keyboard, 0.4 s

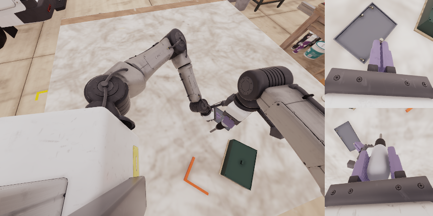R 257 378 129, 12 98 -19, -82 -1 -57, 34. L 334 628 233, 80 58 -15, -17 -3 -99, 2. Base. Camera 1456, 0 91 42, 100 0 0

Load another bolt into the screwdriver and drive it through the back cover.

R> d1 w1 x21 L> a1 r1 e1
